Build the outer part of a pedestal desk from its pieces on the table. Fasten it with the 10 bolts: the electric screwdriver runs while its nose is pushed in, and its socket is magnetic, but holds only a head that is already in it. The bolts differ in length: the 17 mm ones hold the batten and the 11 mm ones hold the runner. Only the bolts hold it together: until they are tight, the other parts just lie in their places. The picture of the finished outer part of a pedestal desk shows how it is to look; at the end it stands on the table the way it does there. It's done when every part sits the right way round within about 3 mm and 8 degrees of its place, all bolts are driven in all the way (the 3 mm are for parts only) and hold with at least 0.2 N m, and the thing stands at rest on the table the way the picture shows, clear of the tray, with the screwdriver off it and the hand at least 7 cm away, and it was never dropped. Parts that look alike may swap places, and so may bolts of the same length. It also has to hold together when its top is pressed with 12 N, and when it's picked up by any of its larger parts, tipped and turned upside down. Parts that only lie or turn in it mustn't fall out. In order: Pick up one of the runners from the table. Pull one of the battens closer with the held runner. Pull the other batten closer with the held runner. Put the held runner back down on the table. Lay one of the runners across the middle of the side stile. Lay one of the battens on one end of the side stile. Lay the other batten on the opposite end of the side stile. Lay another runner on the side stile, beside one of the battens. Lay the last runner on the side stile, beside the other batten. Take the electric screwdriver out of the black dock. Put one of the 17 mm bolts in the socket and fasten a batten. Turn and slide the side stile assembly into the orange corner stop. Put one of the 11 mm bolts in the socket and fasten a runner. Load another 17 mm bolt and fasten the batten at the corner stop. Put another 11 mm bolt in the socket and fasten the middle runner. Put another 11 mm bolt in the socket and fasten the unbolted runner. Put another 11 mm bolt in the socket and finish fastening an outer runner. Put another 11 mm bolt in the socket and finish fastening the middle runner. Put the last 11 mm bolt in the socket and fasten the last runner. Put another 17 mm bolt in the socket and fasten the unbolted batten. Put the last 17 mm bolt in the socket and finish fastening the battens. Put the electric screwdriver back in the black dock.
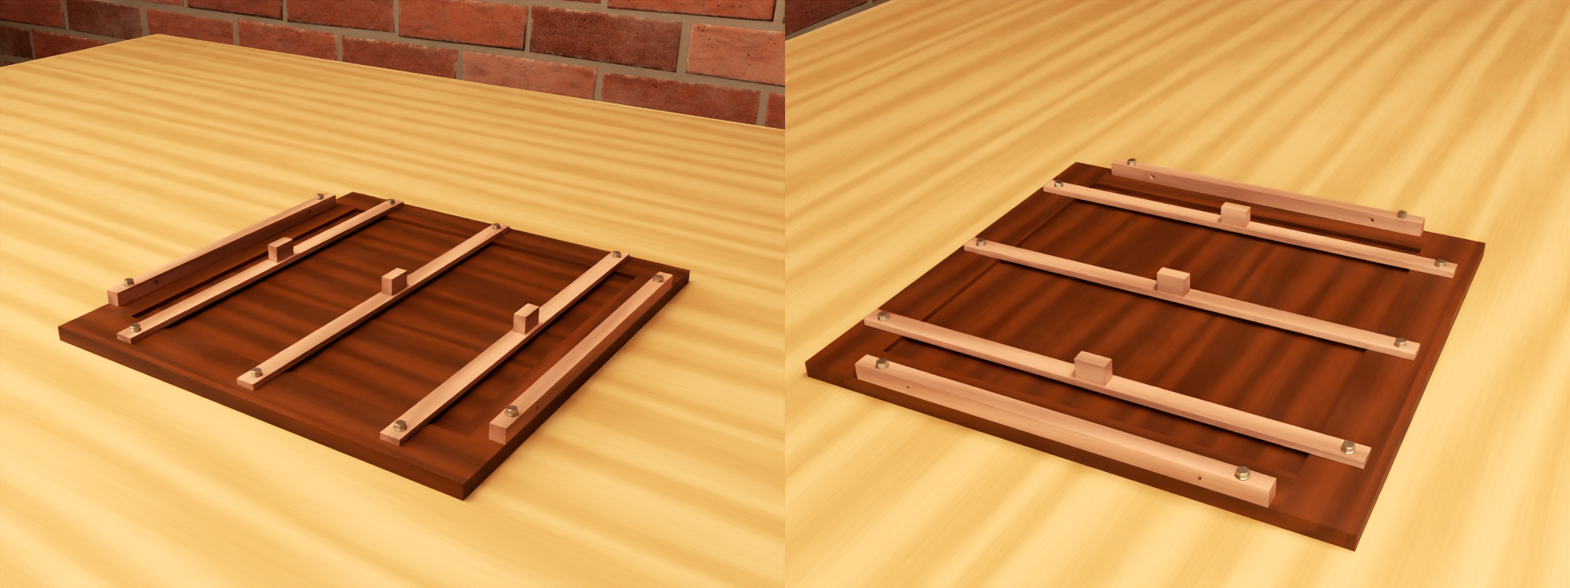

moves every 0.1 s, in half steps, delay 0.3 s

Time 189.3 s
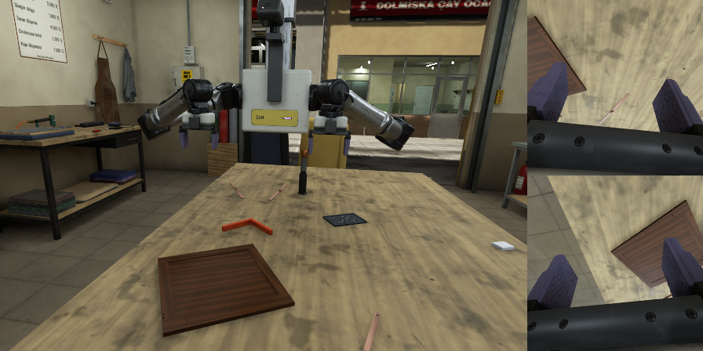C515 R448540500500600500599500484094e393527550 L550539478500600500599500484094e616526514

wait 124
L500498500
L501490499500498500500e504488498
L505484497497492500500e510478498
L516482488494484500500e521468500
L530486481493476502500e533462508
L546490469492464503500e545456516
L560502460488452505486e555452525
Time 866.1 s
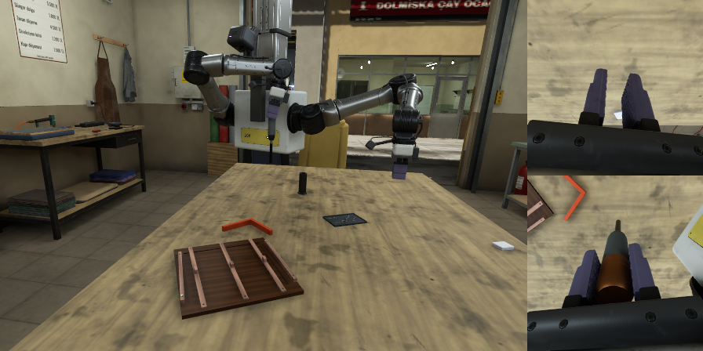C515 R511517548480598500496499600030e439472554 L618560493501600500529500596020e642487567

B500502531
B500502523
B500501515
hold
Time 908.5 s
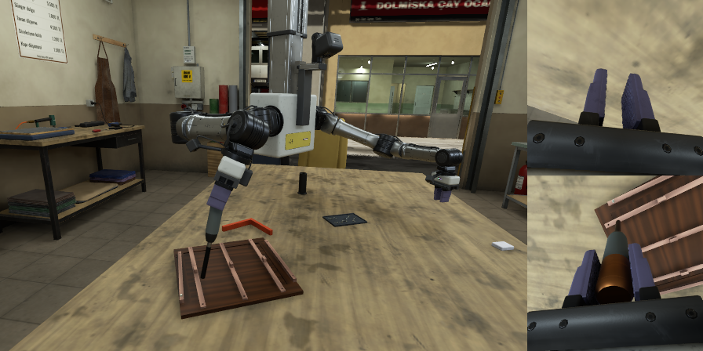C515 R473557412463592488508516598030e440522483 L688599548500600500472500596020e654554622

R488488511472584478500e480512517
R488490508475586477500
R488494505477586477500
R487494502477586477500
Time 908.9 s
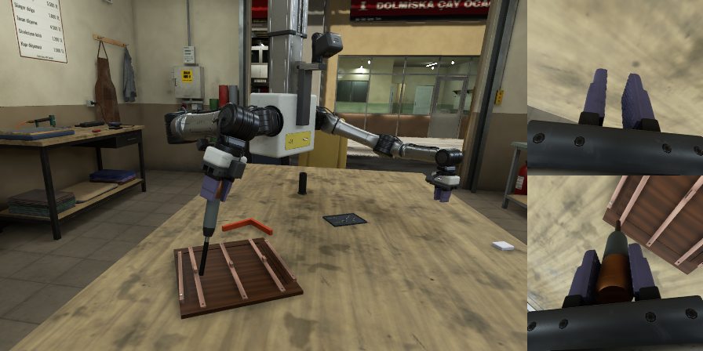C515 R471555415471595488564529571030e436523486 L688599548500600500472500596020e654554622

R486496501479586476500e487512512
R486496498480586477500 Le499496499
R486496495483588477500e492512509
R488496492486588477500 Le499492499
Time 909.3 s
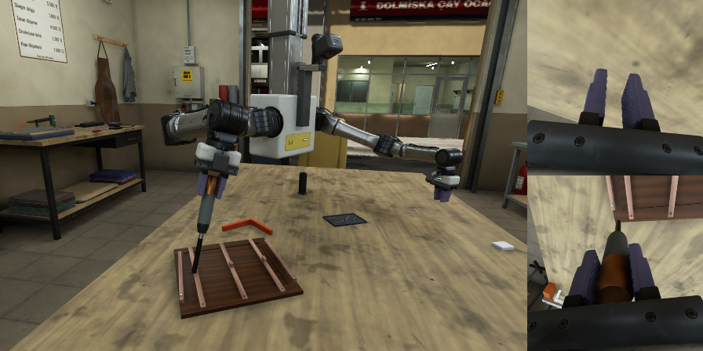C515 R468554417479597487596523515030e433525489 L688599548500600500472500596020e655555622

R488502492487588475500e495516506
R487498491487588475500 Le499490499
R484506488490588478500e496518504
R484502485491588476500 Le499492499
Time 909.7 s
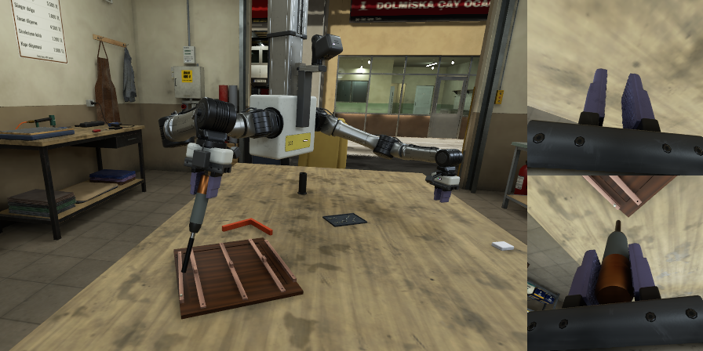C515 R466554416487598487588506453030e431525491 L688599548500600500472500596020e655554622

R483508483494588476500e500514500
R485502481494588476500 Le499490499
R483510480499588477500e505512497
R483506477499588477500
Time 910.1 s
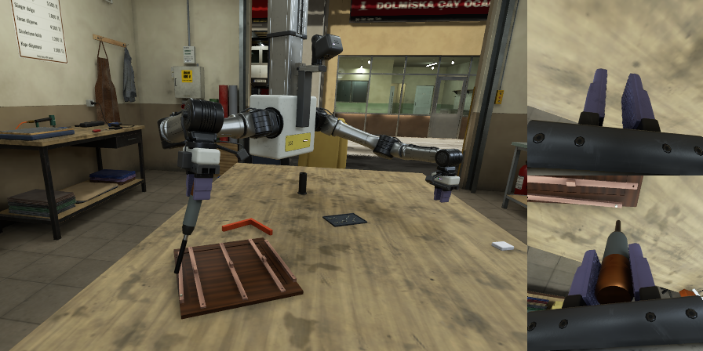C515 R463555413495599486543489410030e430526491 L688598548500600500472500596020e655554622

R483512474501588477500
R484510473501586477500
R484514470503584479500
R486516474503572481500
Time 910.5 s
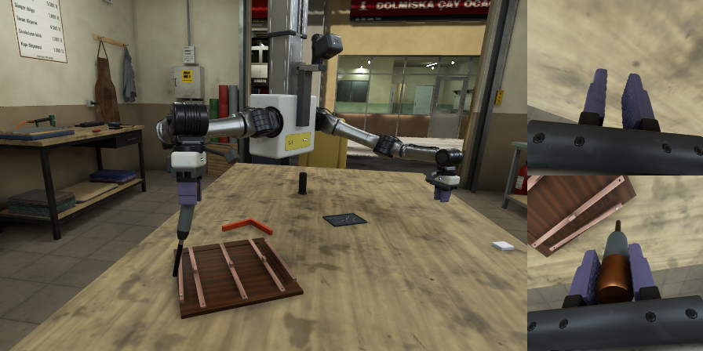C515 R459557408503599486479487403030e431527490 L688599548500600500472500596020e655555622

R490514481503558484500
R493512486502542489500
R495508490501526493500
R497504495500512497500
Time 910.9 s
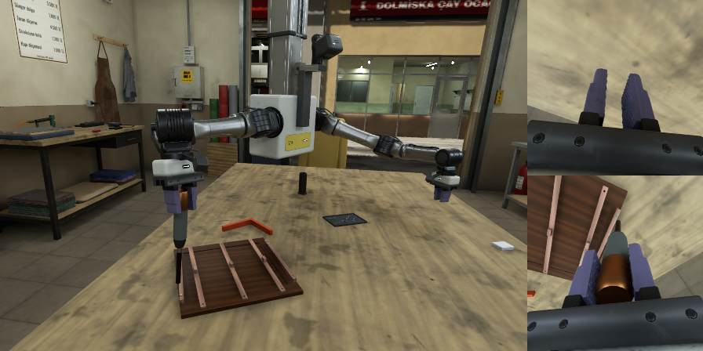C515 R456560403509598485430496429030e433526489 L688599548500600500472500596020e655555622

hold
hold
R500498500500500500500
hold
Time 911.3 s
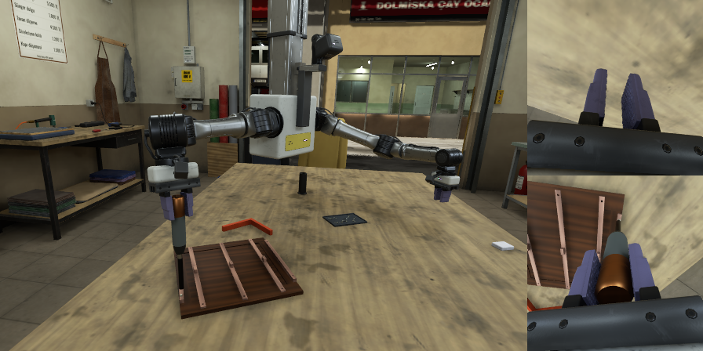C515 R455562401511598484419500442030e433526488 L688599548500600500472500596020e655555622

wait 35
R497498500
R493498502
R492498501
R494498500
hold
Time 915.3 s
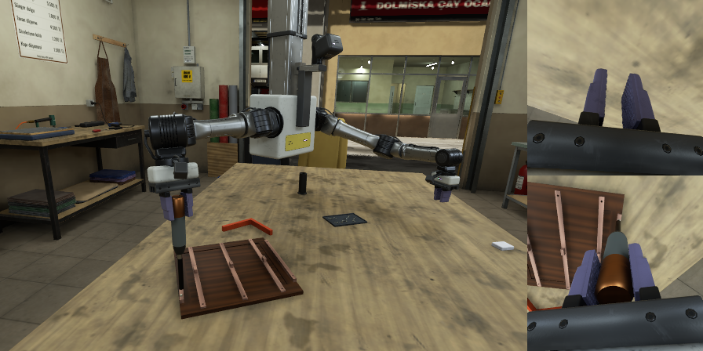C515 R455562401511598484419500442030e433526489 L688599548500600500472500596020e655555622

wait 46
R500500500
R500504500
R500510500
R501512501
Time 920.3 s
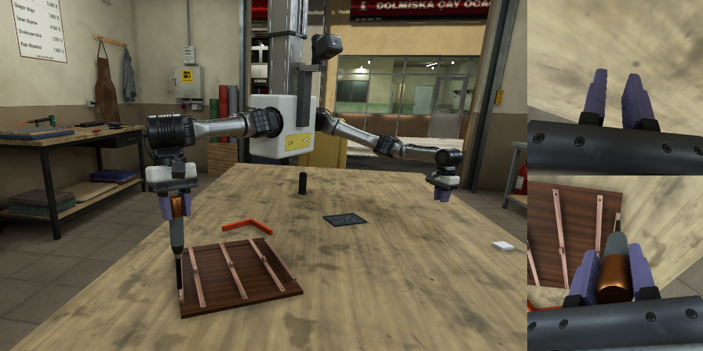C515 R454562401511598484419500442030e433526489 L688599548500600500472500596020e655555622

R501508501
R500504500
hold
hold
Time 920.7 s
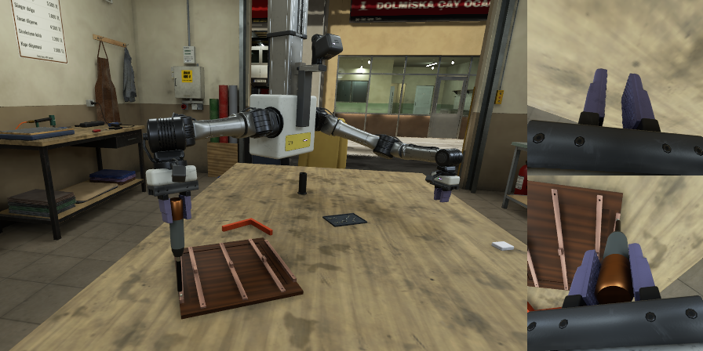C515 R454564402511598484419500442030e432526489 L688599548500600500472500596020e655555622

hold
hold
R501498499
hold
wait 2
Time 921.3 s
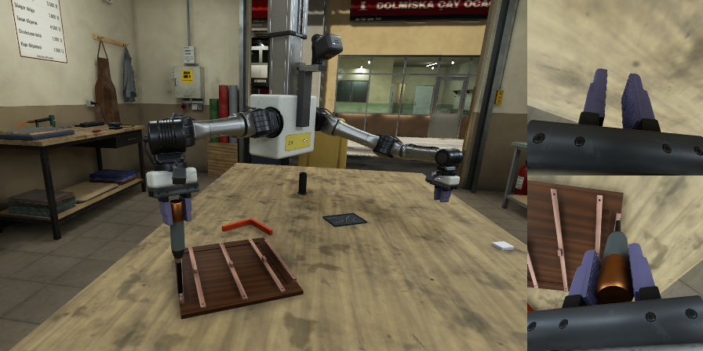C515 R454565402511598484419500442030e432526489 L688599548500600500472500596020e655555622

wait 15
R501498499
hold
R501500499
R500502497
hold
R499502499
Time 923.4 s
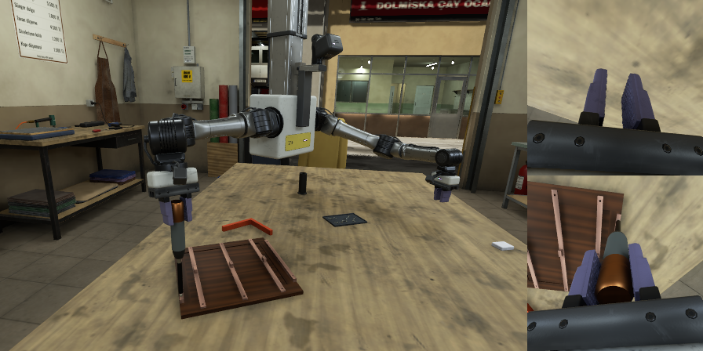C515 R455565401511598484419500442030e433526489 L688599548500600500472500596020e655555622

R500502500
R500504500
R500504500
R500506500
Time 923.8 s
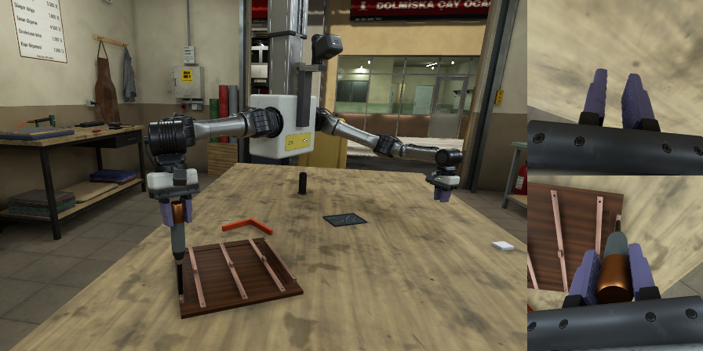C515 R455566401511598484419500442030e433526489 L688599548500600500472500596020e655555622

R500498500
hold
hold
hold
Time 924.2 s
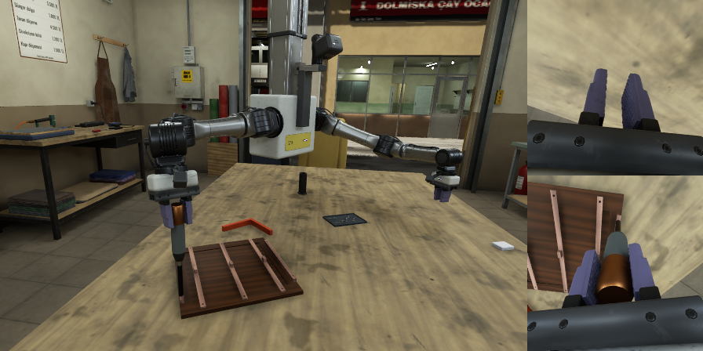C515 R455566401511598484419500442030e433526489 L688599547500600500472500596020e655555622

R499498499
hold
hold
hold
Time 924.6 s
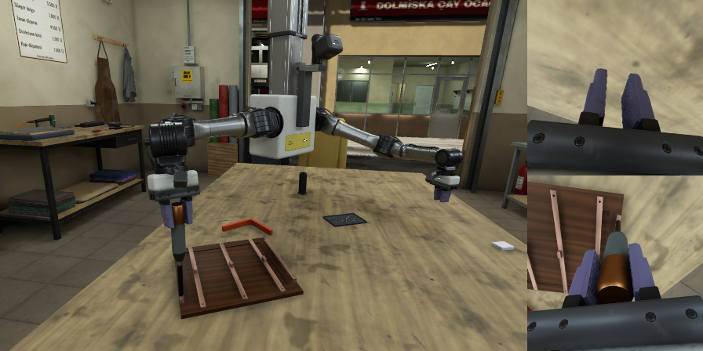C515 R455566401511598484419500442030e433526489 L688599548500600500472500596020e655555622

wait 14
R499500499
R499502499
R499504499
R499506501
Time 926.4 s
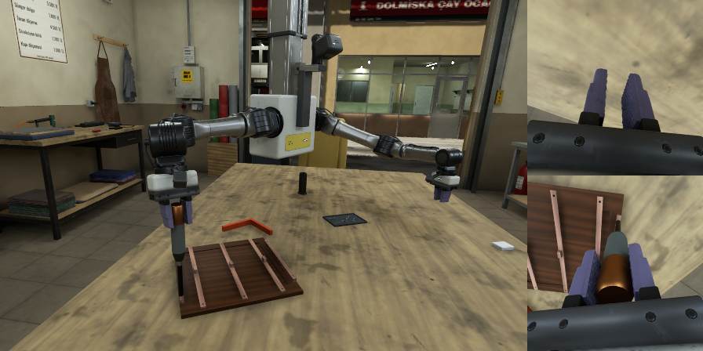C515 R455566401512598484419500442030e433526489 L688599548500600500472500596020e655555622

R500504503499496501500
R499504501500490500500
R499502501500480500500
R499502501500472500500
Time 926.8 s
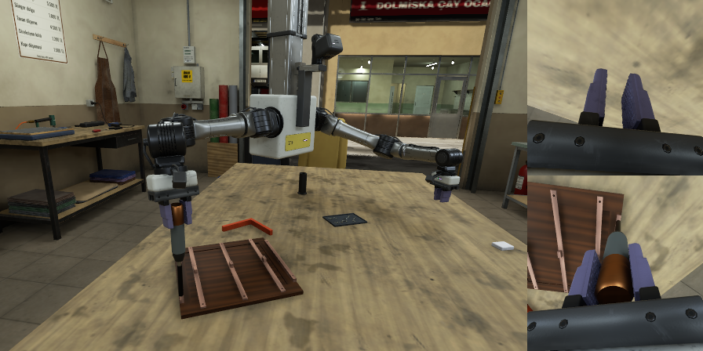C515 R455567401512598484419500442030e433526489 L688599547500600500472500596020e655555622

R501502501500466503500
R501502501501464501500
R501502501501462501500
R500500503500460500500
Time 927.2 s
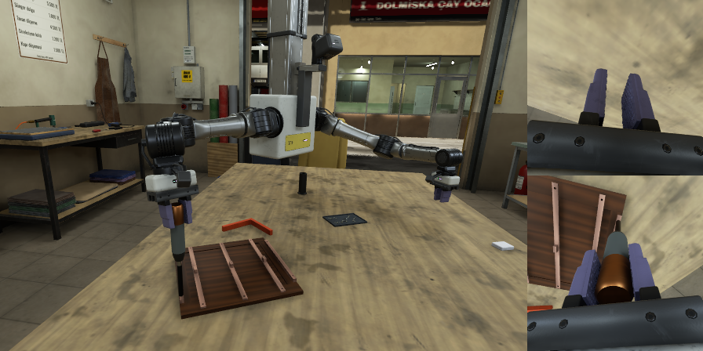C515 R455566401515598486429500430030e433526488 L688599547500600500472500596020e655555622

R500500503500460500500
R500500500500460500500
R500500500501462501500
R501502501500462500500
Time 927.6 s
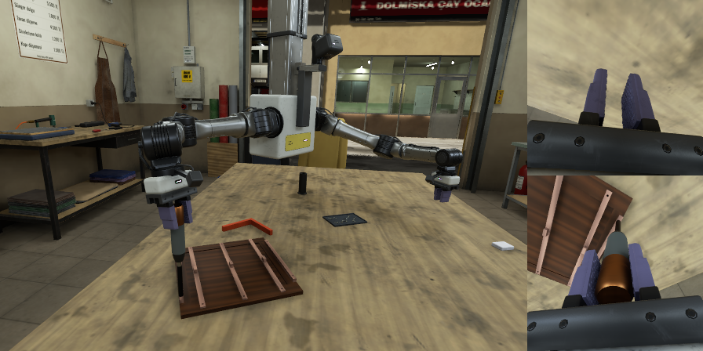C515 R455567402518598490451500413030e435525487 L688599548500600500472500596020e655555622

R500502503499462501500
R500502503500462500500
R499500501500462500500
R500502500500460500500
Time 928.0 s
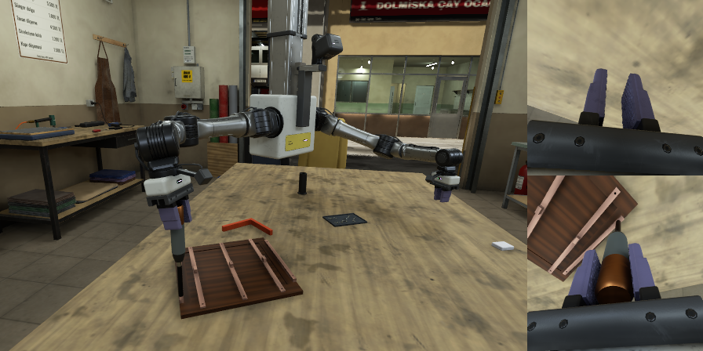C515 R455567402520598496477500403030e437525485 L688599547500600500472500596020e655555622

R501502501499462501500
R501502501499464501500
R499500501500470500500
R499502501500474500500
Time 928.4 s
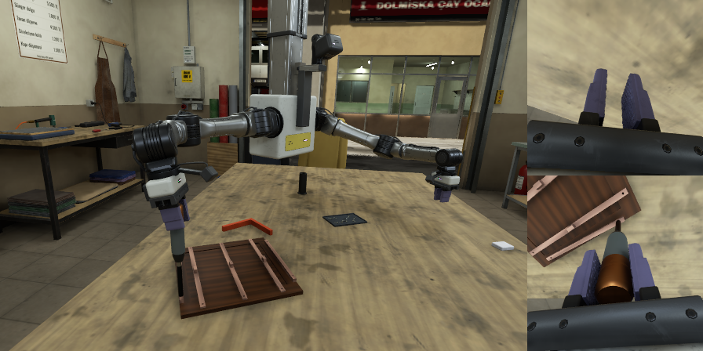C515 R455567402520598501505500400030e440524483 L688599548500600500472500596020e655555622

R500502500500482500500
hold
R500500500
hold
